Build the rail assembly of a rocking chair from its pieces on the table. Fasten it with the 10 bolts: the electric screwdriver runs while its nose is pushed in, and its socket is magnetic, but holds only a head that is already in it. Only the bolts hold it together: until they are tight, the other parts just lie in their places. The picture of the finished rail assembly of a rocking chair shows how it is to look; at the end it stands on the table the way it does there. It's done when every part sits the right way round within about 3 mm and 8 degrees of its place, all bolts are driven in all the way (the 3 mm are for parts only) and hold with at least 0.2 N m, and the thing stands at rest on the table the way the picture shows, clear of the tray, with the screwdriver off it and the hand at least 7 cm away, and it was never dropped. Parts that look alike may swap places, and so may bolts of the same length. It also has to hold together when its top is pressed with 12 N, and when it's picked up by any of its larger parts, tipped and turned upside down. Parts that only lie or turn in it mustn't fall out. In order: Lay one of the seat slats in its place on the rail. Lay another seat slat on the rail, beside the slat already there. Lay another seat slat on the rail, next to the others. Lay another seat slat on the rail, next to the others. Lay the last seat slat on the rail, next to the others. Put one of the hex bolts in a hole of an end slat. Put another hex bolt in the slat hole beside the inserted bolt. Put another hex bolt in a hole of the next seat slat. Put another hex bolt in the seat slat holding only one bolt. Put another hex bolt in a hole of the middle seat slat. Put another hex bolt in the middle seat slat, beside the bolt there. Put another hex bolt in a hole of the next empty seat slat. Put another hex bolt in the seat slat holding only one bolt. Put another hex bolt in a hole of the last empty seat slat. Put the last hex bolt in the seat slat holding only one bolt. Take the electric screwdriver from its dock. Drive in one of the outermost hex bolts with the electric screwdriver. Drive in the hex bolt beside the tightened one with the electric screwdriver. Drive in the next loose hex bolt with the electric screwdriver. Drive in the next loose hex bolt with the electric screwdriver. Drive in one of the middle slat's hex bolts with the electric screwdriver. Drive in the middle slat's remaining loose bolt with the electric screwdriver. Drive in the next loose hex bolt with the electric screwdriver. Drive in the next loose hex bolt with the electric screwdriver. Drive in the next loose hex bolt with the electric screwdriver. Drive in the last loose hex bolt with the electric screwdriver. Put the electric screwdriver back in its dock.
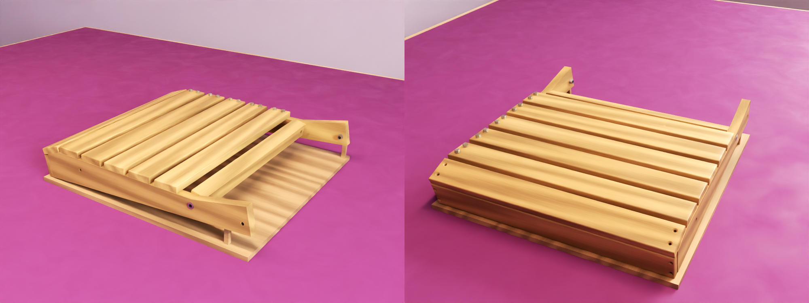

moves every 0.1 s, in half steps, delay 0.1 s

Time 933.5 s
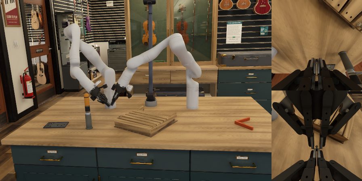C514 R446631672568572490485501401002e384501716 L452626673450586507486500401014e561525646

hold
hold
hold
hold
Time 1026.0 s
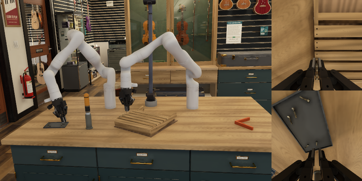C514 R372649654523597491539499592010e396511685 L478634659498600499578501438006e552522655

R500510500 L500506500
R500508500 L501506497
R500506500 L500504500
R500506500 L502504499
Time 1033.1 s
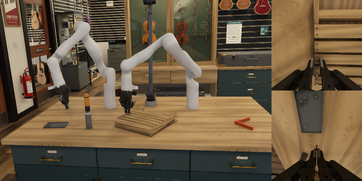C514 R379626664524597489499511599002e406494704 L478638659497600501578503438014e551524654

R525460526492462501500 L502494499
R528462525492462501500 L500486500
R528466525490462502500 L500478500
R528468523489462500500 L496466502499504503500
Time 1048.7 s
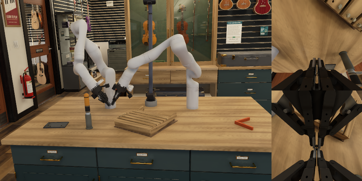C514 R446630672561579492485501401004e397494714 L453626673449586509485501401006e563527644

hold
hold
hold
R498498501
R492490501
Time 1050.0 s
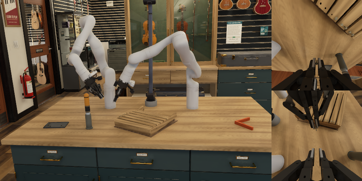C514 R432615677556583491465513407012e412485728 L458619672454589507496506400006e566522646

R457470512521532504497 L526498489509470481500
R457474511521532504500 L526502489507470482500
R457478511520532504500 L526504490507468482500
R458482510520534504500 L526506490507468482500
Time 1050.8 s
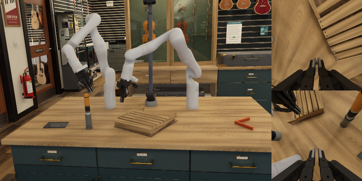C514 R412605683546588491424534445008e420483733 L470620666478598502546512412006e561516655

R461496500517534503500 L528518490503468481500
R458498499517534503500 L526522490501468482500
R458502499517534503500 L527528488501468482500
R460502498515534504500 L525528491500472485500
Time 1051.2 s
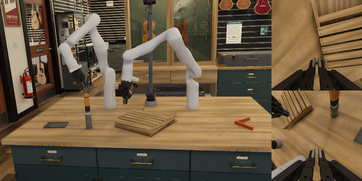C514 R405604683542590491413537467008e419483732 L475623664489599500564507424006e558516657

R462502497514536502500 L521530488499476487500
R461504496514536502500 L513528494499484492500
R458508495514534502500 L507526497498490495500
R460510494514534502500 L502522499499496498500
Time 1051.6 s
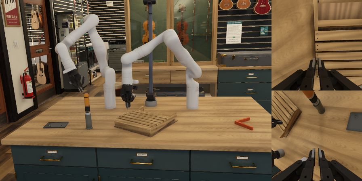C514 R395605683538592490407538498008e416484729 L480630662499600499578500437006e553519658

R461510491514536502500 L500518500
R463508490514536502500 L503512497
R462506489514536502500
R464508488513536501500 L500500500
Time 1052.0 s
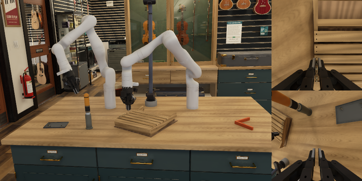C514 R387606682534594491410535526008e412486725 L480633662499600498578500438006e552520657

R465510485512536501500
R463510486512536501500
R464510483512536501500
R466516482512536501500
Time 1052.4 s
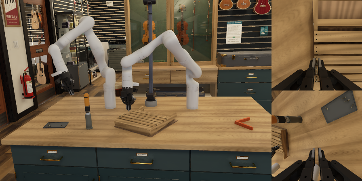C514 R380608679531595491420531552008e409488720 L480633662499600498578500438006e552520657

R466516478512536501500
R465518476511536500500
R466518473511536500500
R469522474511536500500
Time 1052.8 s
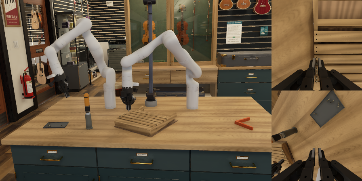C514 R374611675529595491435527571008e406490716 L480633662499600498578500438006e552520657

R471524474511536500500
R466526473510538502500
R466530473509538500500
R470534472511536500500
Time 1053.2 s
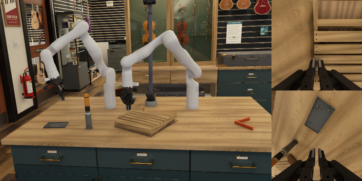C514 R367616669527596491457520588008e401495708 L480633662499600498578500438006e552520657

R470538472511536500500
R472540467508536499500
R469544466508538499500
R470548463510536498500
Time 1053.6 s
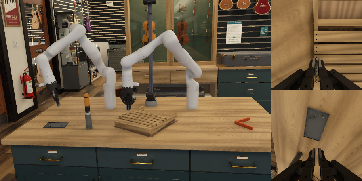C514 R361625662526596491485513598008e395503698 L480633662499600498578500438006e552520657

R472552462510536498500
R472560462510536498500
R471562460508538499500
R474562461508536499500
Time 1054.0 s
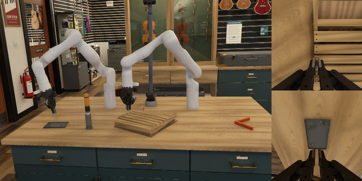C514 R356634655525596492509506599008e391511690 L480633662499600498578500438006e552520657

R476556467508530499500
R484542474506522499500
R489526485503514501500
R494510492
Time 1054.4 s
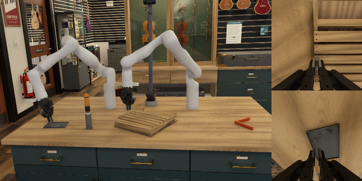C514 R351646648525597492531500595008e386521681 L480633662499600498578500438006e552520657

R498504496500502500500
hold
hold
hold
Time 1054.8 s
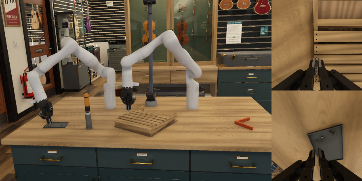C514 R350647647524597492534500594008e386523680 L480633662499600498578500438006e552520657

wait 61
R500506500 L500502500501500502500
R499514503 L501504502503500503500
R499518503 L501506502503500503500
R498514501 L501506502503500503500
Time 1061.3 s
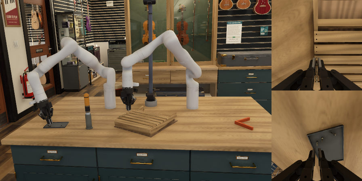C514 R350649647524597492533500594008e385523680 L480634662498600499578501438006e553520657

R499510498 L503506501503500503500
R500510500 L502506499
L500506500501500502500
R500504500 L500504500501500502500
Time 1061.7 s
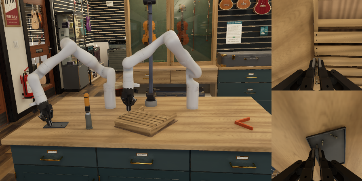C514 R350651647525597492533500594008e384525679 L480635662496600501578504438006e554521655

R500506500 L502504499
R502506499 L500504500
R503506501 L501506502
R502504499500498500492
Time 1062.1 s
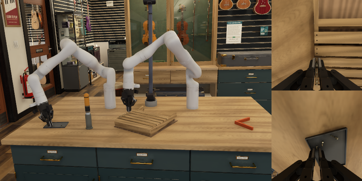C514 R350652647524597492534500594008e384525679 L480636662496600502578505438006e554521655

hold
R502504499500500500500 L498502501
L497502499
L499504498
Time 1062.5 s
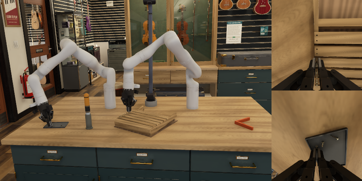C514 R350653647524597492533500594002e384525679 L480636662496600502578505438006e554521655

hold
L502500499
L503500501
hold
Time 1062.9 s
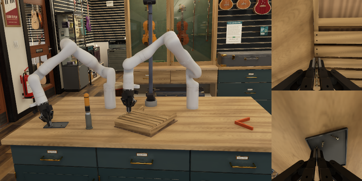C514 R350653647524597492533500594002e384525679 L480637662496600502578505438006e554521654

L500502500
hold
L499502498
hold
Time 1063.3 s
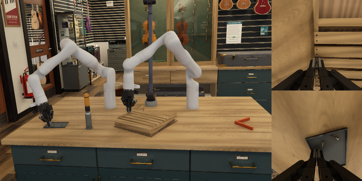C514 R350653647524597492533500594002e384525679 L480637662496600502578505438006e554521654

hold
hold
hold
hold
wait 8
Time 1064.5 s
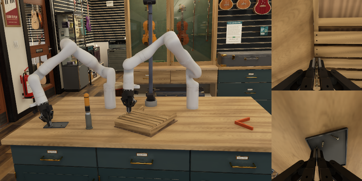C514 R350653647524597492533500594002e384525679 L480637662496600502578505438006e554521654

hold
hold
hold
hold
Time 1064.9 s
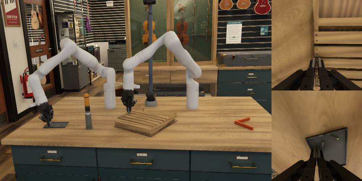C514 R350653647524597492533500594002e384525679 L480637662496600502578505438006e554521654

hold
hold
hold
hold
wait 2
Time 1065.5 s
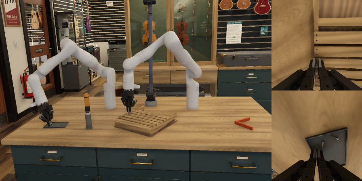C514 R350653647524597492533500594002e384525679 L480637662496600502578505438006e554521654

hold
hold
hold
hold
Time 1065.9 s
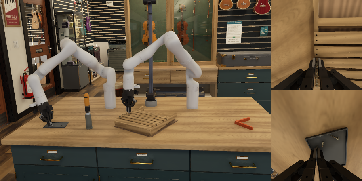C514 R350653647524597492533500594002e384525679 L480637662496600502578505438006e554521654

hold
hold
hold
hold
hold
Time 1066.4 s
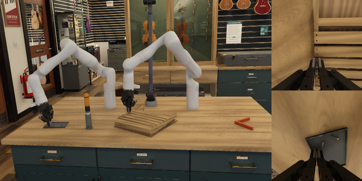C514 R350653647524597492533500594002e384525679 L480637662496600502578505438006e554521654

hold
hold
hold
hold
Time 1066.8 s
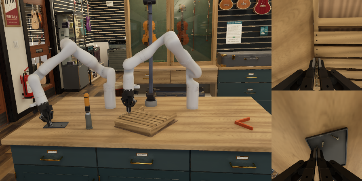C514 R350653647524597492533500594002e384525679 L480637662496600502578505438006e554521654

hold
hold
hold
R501502502
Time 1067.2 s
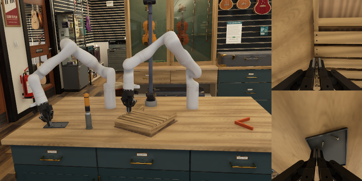C514 R350653647524597492533500594002e384525679 L480637662496600502578505438006e554521654

R501494502 L500502500
R501482502 L497506499
R502456504499496503500
R506436508499490503500 L500504500500500500508
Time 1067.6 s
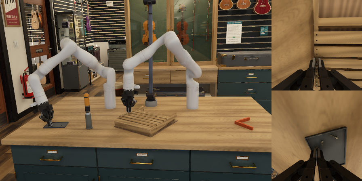C514 R351651647524597492533500594002e385524680 L480637662496600502578505438006e554522654

R519426513497478503500
R531430519495468504500
R538434522494462505500
R536438526494462507500
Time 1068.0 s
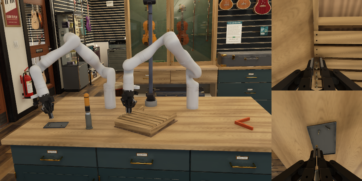C514 R354637650523597492519503598002e391514685 L480638662496600502578505438014e554522654

R536444526494462507500
R535448524494460507500
R536454526495460504500 L500498500
R535458524495460504500 L500494500
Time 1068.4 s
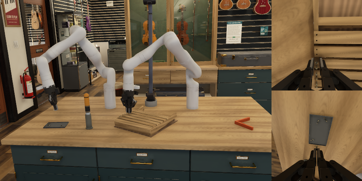C514 R361625655519598494490508599002e400502694 L480638662496600502578505438014e554522654

R536462521495462504500 L498484501
R537466519496462506500 L496474500
R539470520496460506500 L494460501499506503500
R539474520495460504500 L491454504500512504500
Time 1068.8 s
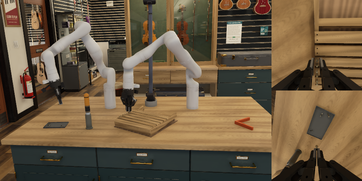C514 R369617661517599496459511590002e409494704 L480634662495600502578505438014e555520655

R537476519495462504500 L482464508499522512500
R537478519495462504500 L476486511499528513500
R538482516495462502500 L474496510498532516500
R538484516495462502500 L472492510497532517500
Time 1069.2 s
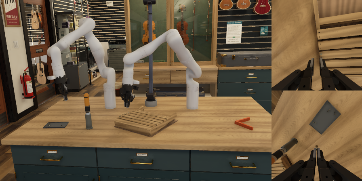C514 R376612664514599496437512577002e414490710 L477628663489599502568509427014e558518655

R538488516496460502500 L473490512497532517500
R538488516495460502500 L472490510495532518500
R540492515496460502500 L471492509495532518500
R541490514495462502500 L473492508494532516500
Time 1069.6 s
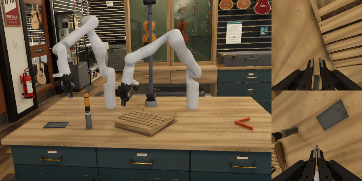C514 R384610667514599497418513555002e418486716 L470626666478597503547514413014e561519652

R543492514496462500500 L473492508492532517500
R541494514496462500500 L473490512491532519500
R541494512496460500500 L472492510490532517500
R540494511493460499500 L470492511490530517500
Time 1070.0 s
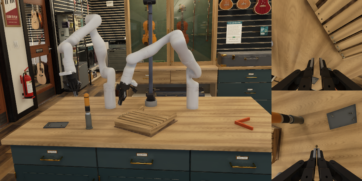C514 R392608670514599497405514529002e423484722 L465624668467594505524513404014e563520649

R540494511493460499500 L471494513488530518500
R540496511494462496500 L472494510488530518500
R541496508494462496500 L472492510488528516500
R540498506494462496500 L477494508489524514500
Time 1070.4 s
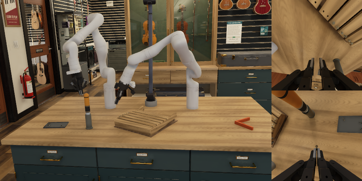C514 R400607672515599497401515500002e426482727 L459623671456590506500507400014e565522647

R543498507491462495500 L484494507492518512500
R543500507490462493500 L490498502494510507500
R543502507490462493500 L494500501497504503500
R542506505492462493500
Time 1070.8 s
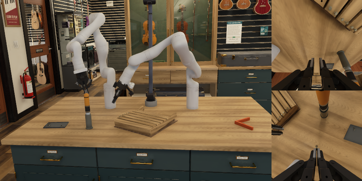C514 R410607673520598496407518468002e429481731 L455622672450586507486500401014e565523646

R544508506491462491500
R542510505489464490500
R543514503487464490500
R542516501487464490500
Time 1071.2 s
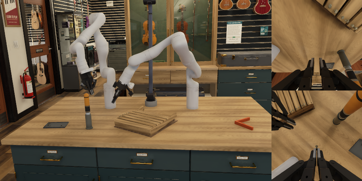C514 R419609674527596495421520443002e428481732 L455622672450586507486499401014e565523646

R542518501486464489500
R542520501485466487500
R542524501485466487500
R541528499485466487500
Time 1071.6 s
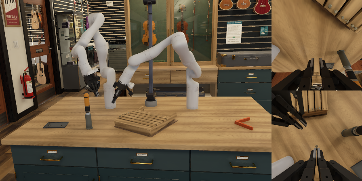C514 R427612674535593494438519424002e426482730 L455622672450586507486499401014e565523646

R542532501483468486500
R539534500482470484500e447516475
R539540500481470482500e425524474
R536544497479470483500e404534473
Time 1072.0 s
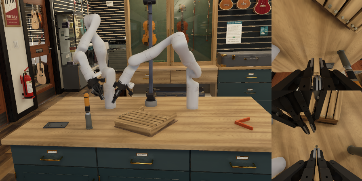C514 R437620673547588493462513408002e414486723 L455621672450586507486499401014e565523646

R536544497479472483500
R533540496482476484500
R525530498486482489500
R515518500490488493500
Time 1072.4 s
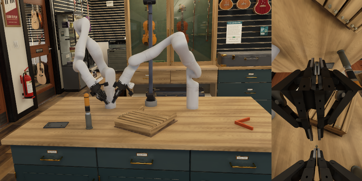C514 R444628672558581492480504402002e399492717 L455621672449586507486499401014e565523646

R509508500
hold
hold
hold
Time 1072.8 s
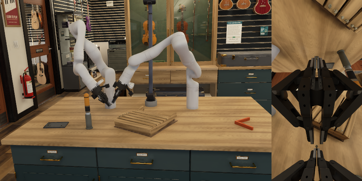C514 R446630672561579492486501401002e394495715 L455621672450586507486499401014e565523646

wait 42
L498504501
L496510500
L494516501
L494516501
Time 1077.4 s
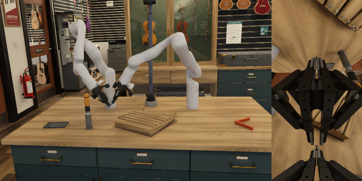C514 R446630672561579492486501401002e394495715 L454623672450586507486499401014e564524646

L495512502
L495508502
L496506502
L498506501
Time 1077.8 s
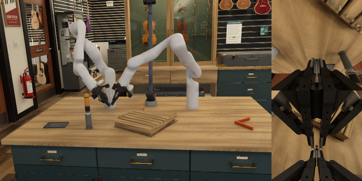C514 R446630672561579492486501401002e394495715 L453625673450586507486500401014e562525646

hold
hold
L500500500502500499492
hold
